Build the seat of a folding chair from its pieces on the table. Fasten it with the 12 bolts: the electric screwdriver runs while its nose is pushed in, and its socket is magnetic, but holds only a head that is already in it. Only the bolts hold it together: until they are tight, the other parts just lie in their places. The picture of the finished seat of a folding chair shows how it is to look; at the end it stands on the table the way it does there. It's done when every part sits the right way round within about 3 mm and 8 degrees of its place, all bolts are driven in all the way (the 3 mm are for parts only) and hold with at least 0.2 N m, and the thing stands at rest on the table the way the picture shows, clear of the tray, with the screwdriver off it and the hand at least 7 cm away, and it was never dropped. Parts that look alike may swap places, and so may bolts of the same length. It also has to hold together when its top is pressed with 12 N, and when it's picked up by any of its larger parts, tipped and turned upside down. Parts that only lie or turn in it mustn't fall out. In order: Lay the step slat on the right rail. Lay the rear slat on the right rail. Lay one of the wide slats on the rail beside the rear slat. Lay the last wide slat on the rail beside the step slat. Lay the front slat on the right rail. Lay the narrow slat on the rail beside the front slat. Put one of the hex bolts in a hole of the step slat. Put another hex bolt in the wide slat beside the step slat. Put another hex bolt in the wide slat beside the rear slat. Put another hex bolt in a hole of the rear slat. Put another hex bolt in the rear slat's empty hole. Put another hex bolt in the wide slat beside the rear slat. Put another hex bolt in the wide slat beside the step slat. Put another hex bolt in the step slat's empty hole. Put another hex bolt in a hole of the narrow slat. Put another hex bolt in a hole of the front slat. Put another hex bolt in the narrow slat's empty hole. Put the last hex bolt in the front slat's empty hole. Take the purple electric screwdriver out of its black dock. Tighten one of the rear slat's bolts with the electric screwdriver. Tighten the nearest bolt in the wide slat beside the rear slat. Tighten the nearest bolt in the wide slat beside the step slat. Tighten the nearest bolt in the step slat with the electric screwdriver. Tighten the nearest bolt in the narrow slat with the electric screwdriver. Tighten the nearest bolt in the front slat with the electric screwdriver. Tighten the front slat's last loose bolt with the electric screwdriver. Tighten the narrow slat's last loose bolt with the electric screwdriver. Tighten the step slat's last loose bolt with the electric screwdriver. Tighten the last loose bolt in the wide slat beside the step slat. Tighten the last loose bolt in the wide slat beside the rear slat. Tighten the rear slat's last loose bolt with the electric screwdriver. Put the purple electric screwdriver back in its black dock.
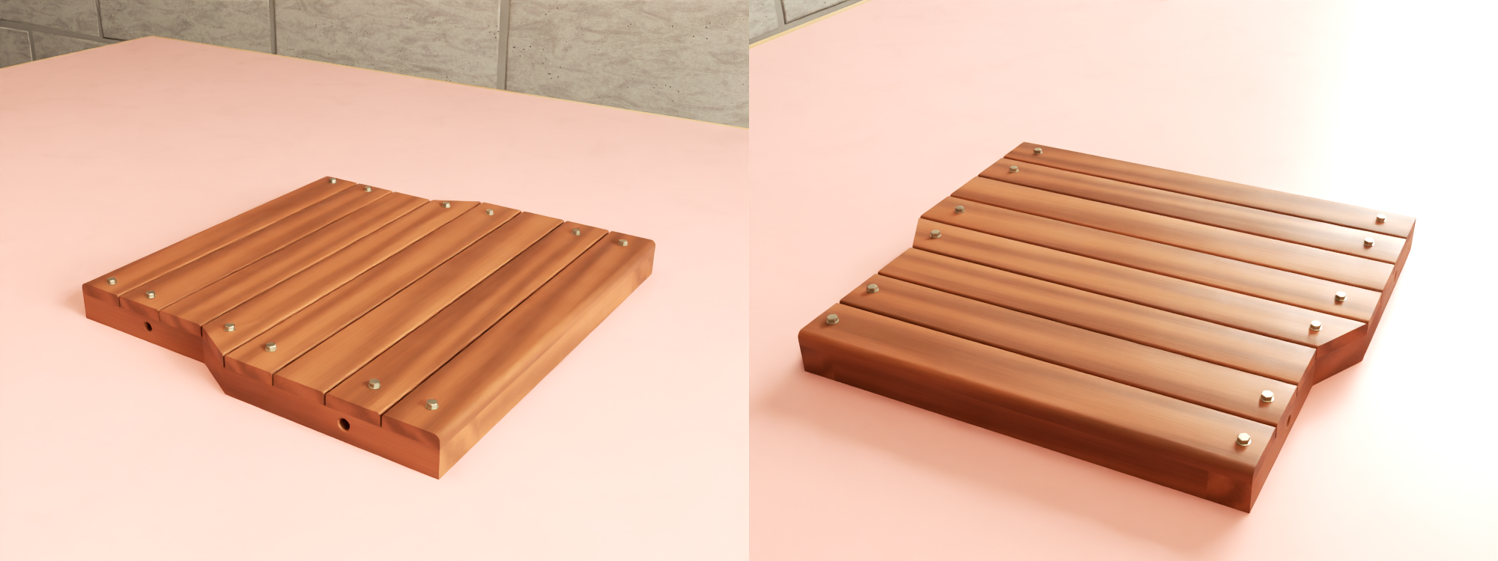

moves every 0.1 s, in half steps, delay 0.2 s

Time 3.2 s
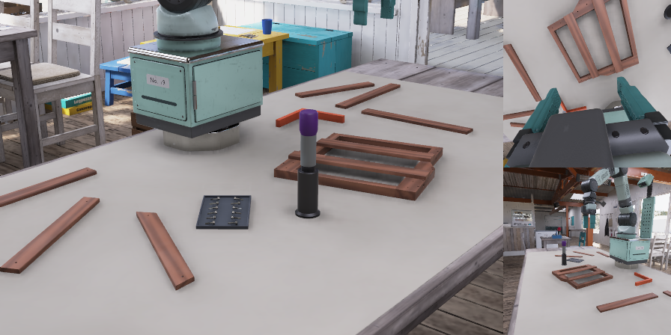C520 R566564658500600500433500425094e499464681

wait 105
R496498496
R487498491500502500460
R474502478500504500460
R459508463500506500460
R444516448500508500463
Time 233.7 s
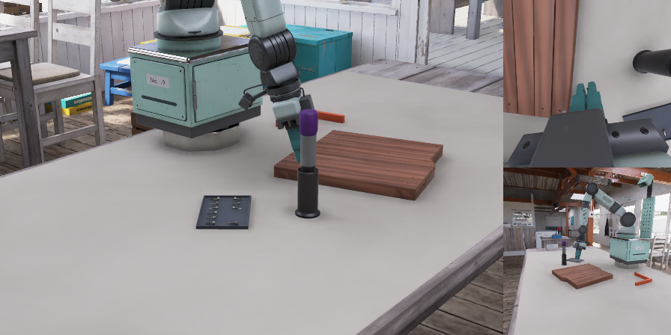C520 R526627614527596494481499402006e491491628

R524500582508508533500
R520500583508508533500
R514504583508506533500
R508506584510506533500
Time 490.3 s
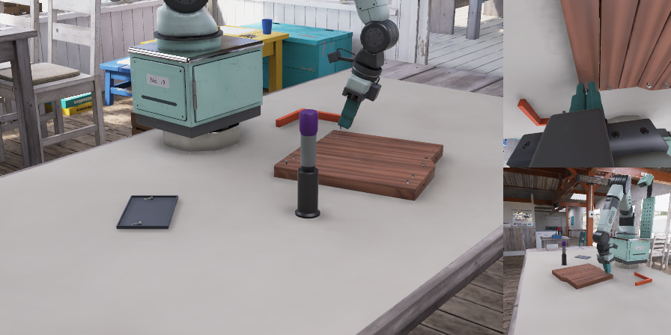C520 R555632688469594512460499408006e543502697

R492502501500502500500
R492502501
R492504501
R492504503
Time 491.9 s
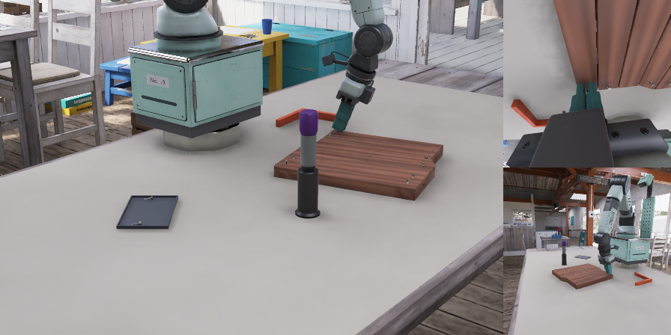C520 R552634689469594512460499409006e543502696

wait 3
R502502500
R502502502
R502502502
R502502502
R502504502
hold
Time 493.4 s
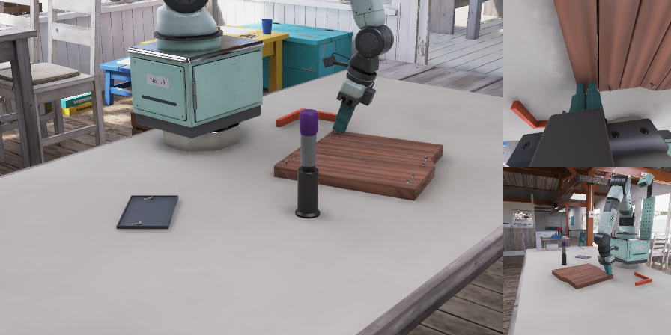C520 R552635689469594512460499408006e544503696

hold
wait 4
Re497496464
R500502500500500500514
R500500500502500500507
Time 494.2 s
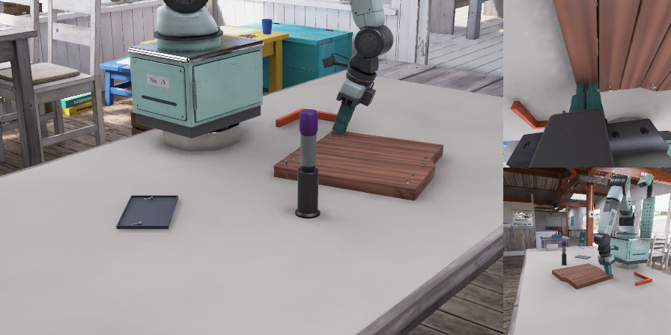C520 R552635689469594512460499409006e544503696

hold
hold
hold
hold
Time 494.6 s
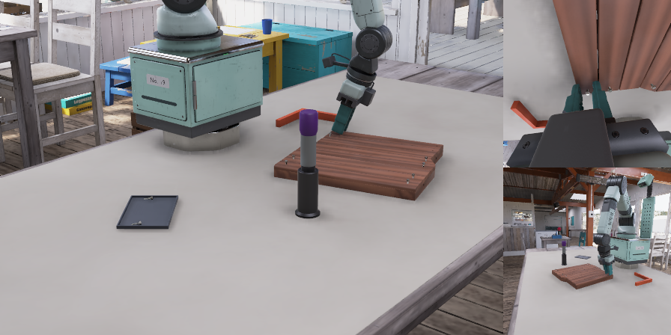C520 R552635689469594513460499409020e543503691

R500496500
R500490500
R502482500
R508474497
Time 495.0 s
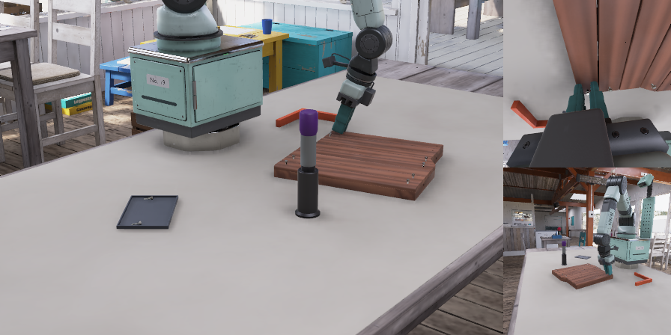C520 R552635689469594513460499409013e543503691

R514474495
R514480493
R508488495
R504494498
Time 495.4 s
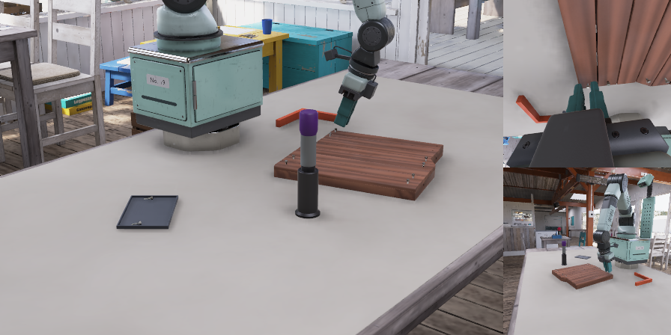C520 R553630689470594513460499409013e541499692

hold
hold
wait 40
R498496496500502500500
R491492493498502500511
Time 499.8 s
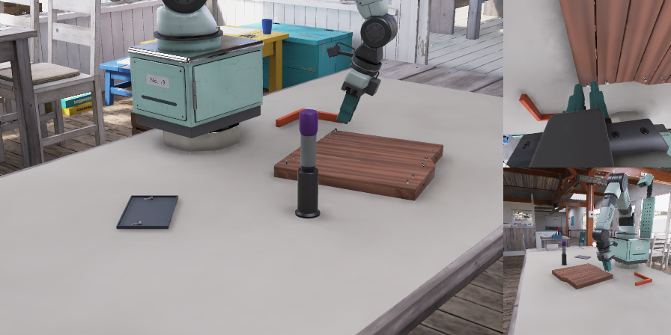C520 R555628688469594513460499409013e541499692

R477488482498506498500
R462486469500510498500
R448486452500516496500
R437486440498518496500
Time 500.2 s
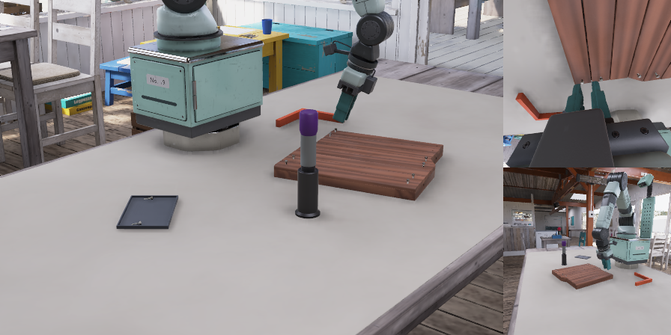C520 R552627686470595513458499409017e539497691

R429488435496520494500
R427492437496522494500
R423496435496524496500
R423498433496524496500
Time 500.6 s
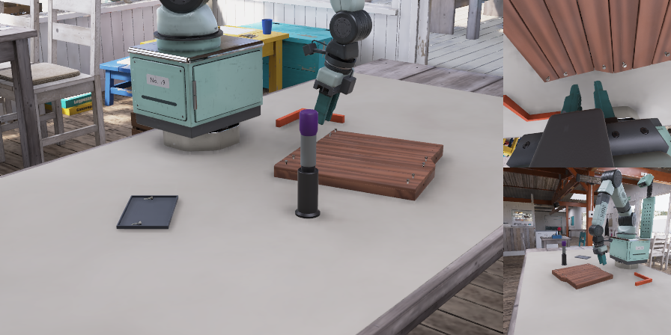C520 R540624674475596515446499416024e533490680

R423502435496526494500
R421504438494528494500
R421504438494528494500
R421502436494530494500
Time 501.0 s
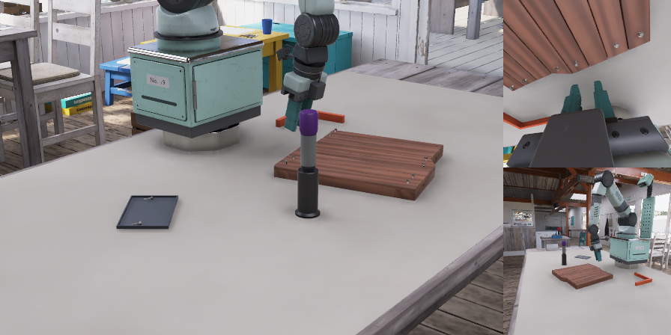C520 R522624659483597516430500429024e525487665

R419502434494532494500
R423502437492530497500
R425506433492530497500
R425510427492530497500
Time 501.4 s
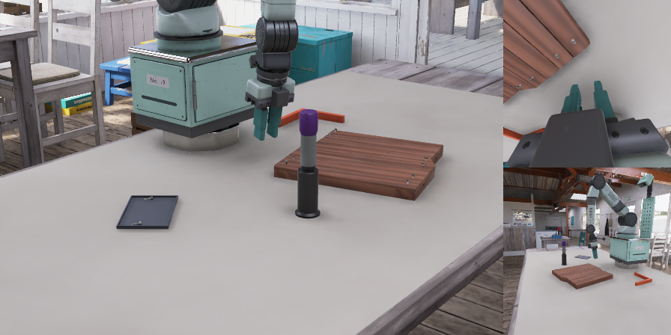C520 R505624645491598515416500446024e511485647

R427512429492528497500
R427512429492528499500
R429512431494526498500
R427514429494524498500
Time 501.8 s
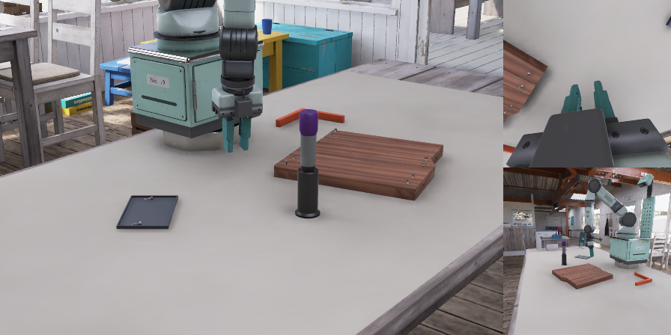C520 R489626630496599510406500466024e493487634

R425514431492522499500
R423514433492522499500
R421514434494522500500
R421516440496520500500
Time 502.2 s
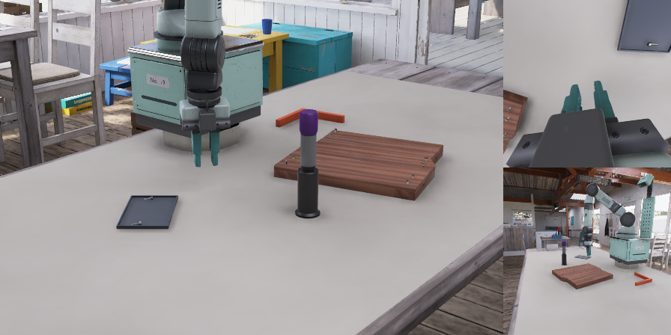C520 R473629615499600506401500483024e478490625

R422516442494518500500
R422516444494518500500
R434518453494514500500e459526483
R449522466496510500500
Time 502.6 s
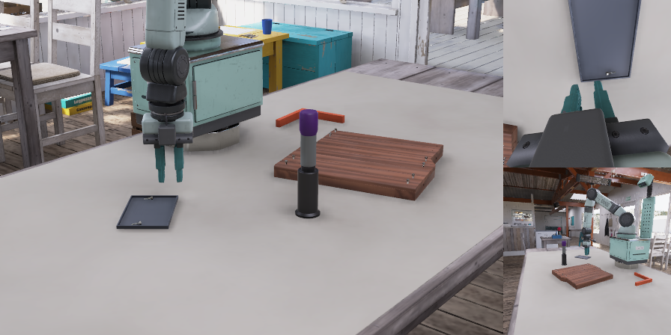C520 R456633602499600502400500498024e465494620

R470520478498506500500
R487516491498504500500
R496510498
R500504500500500500500
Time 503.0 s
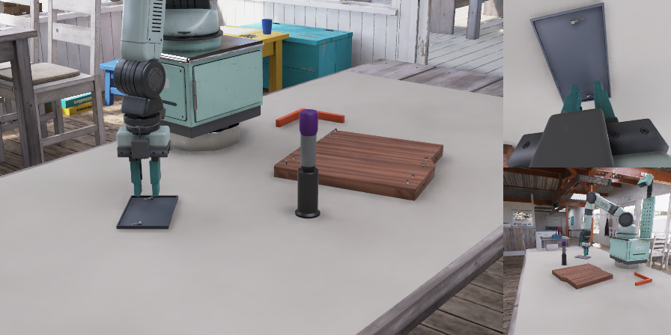C520 R447637595500600500400500504024e458500617

R500500500
hold
hold
hold
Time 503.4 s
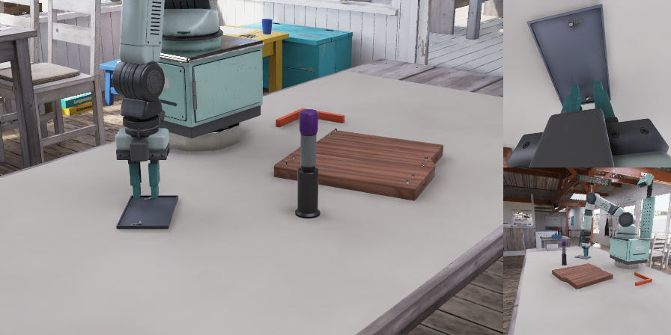C520 R447638595500600500400500505024e457501616

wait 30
R500502504
R501506508
R501508510
R499508508
R499506508
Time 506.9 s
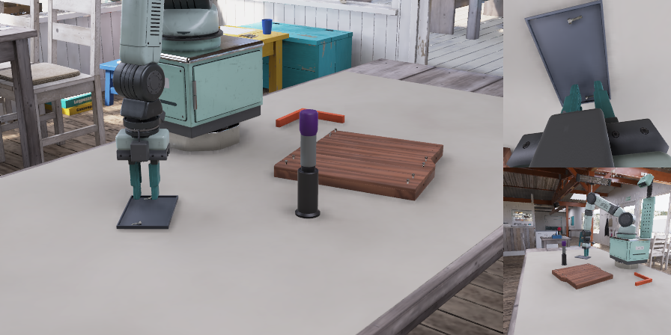C520 R447639596500600500400500505024e456501616

R501506508
R501506510
R501506510
R499506508
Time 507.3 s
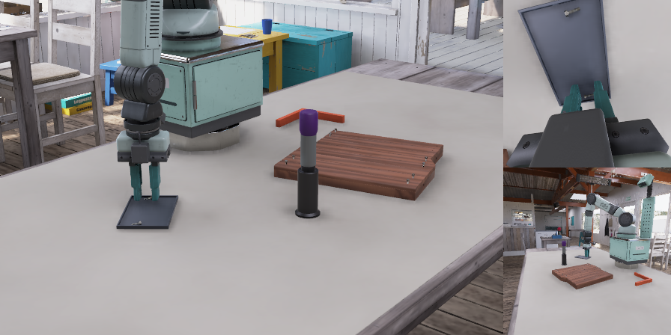C520 R447640598500600500400500505024e455502616

R499506508
R500506506
hold
R500504498
